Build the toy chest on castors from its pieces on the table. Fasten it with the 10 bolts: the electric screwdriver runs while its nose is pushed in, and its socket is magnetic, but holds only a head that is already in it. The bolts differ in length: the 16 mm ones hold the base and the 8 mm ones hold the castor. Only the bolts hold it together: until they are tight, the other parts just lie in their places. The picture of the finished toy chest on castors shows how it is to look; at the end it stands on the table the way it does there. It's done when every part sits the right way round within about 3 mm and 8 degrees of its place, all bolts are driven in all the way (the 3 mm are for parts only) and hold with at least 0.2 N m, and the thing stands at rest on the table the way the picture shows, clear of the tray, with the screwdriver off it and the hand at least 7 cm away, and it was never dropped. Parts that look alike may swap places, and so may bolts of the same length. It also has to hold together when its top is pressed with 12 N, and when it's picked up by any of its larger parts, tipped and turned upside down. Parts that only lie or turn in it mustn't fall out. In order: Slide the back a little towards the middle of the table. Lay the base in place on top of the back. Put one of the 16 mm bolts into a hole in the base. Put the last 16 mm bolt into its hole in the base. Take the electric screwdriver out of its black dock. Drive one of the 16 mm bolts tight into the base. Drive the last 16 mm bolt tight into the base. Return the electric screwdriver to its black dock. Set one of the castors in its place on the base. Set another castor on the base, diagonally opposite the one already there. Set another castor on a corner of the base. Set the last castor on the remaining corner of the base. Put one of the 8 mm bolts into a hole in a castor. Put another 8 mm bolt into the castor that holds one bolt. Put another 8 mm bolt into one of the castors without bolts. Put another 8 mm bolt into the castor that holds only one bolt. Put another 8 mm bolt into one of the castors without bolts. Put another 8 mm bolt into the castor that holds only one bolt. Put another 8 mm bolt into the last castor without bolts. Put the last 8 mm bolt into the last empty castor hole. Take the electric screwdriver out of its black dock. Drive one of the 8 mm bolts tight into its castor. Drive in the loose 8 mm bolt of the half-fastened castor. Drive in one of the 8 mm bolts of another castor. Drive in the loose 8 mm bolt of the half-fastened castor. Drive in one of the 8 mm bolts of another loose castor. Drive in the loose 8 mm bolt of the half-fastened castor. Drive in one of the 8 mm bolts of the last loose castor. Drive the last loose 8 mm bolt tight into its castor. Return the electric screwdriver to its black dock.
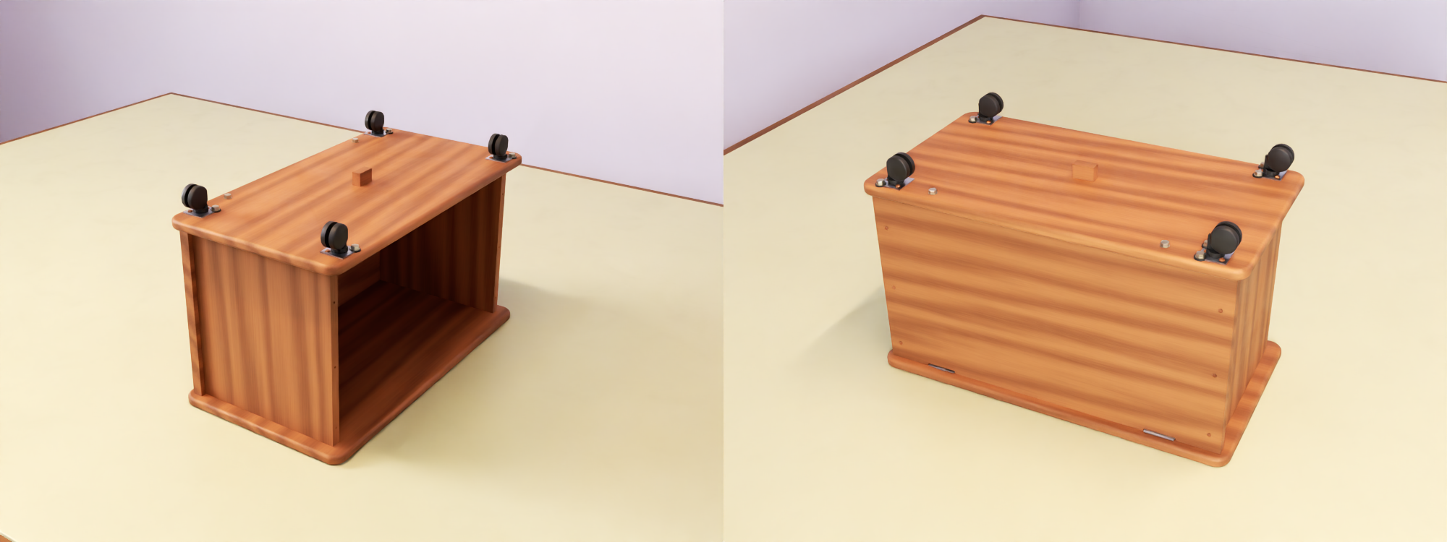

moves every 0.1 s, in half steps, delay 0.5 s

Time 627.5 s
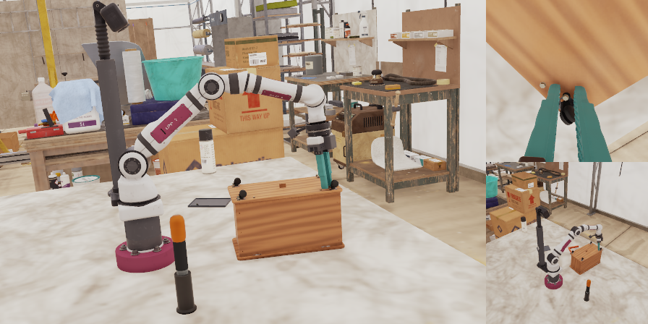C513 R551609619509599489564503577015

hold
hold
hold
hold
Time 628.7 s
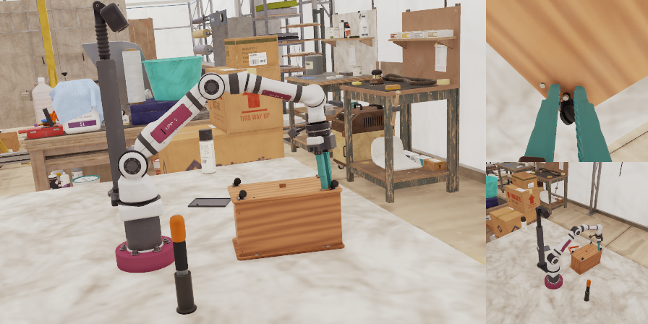C513 R551609619509599489564503577015

hold
hold
hold
hold
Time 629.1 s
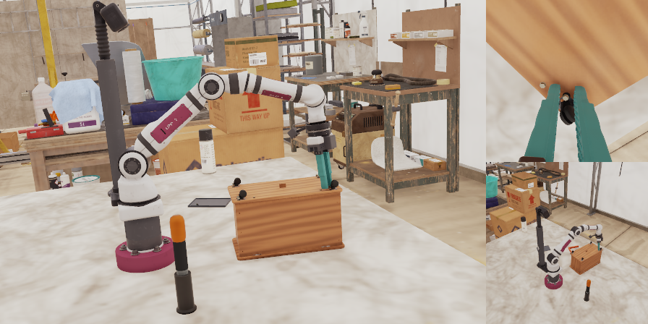C513 R551609619509599489564503577015

hold
hold
hold
hold
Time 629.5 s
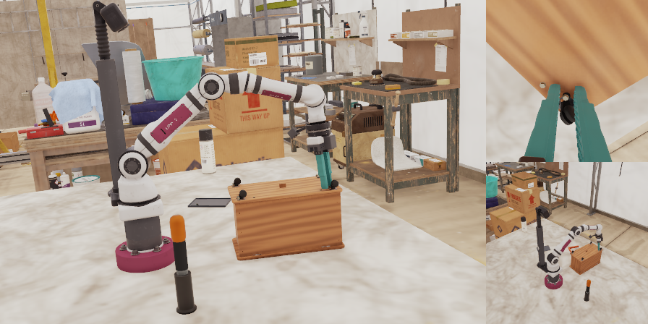C513 R551609619509599489564503577015

hold
hold
hold
hold
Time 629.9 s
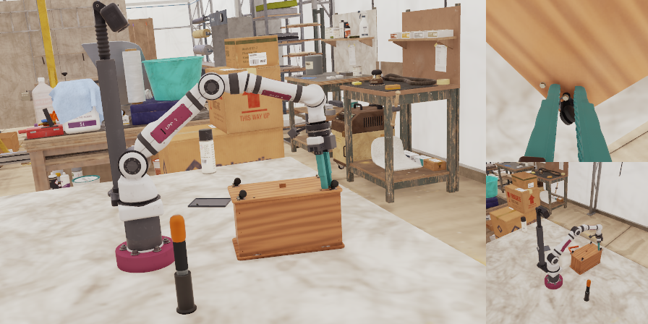C513 R551609619509599489564503577015

hold
hold
hold
hold
